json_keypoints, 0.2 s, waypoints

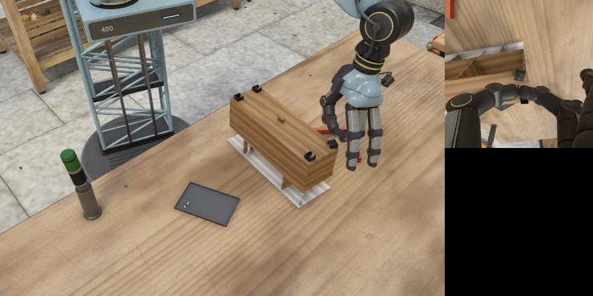R 811 344 966, 0 -21 -98, 100 -1 0, 0, tips 0 -13 158, 30 106 170, 0 9 160, -30 107 170. Base. Camera 1377 -184 1638, -65 28 -71, 39 92 0
{"arm": {"points": [811.4, 369.6, 1083.6, 801.5, 344.1, 966.3, 821.5, 343.9, 966.4], "thumb": [0.0, -12.6, 158.3], "index": [30.3, 106.3, 170.0], "middle": [0.0, 8.7, 160.3], "ring": [-30.3, 106.9, 169.9]}, "base": [0.0, 0.0, 0.000]}

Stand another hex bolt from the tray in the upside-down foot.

{"arm": {"points": [810.5, 368.2, 1076.1, 801.3, 343.8, 958.5, 821.3, 343.6, 958.7], "thumb": [0.0, -11.8, 157.8], "index": [30.3, 107.3, 170.2], "middle": [0.0, 4.4, 158.1], "ring": [-30.3, 106.5, 170.1]}, "base": [0.1, 0.1, 0.000]}
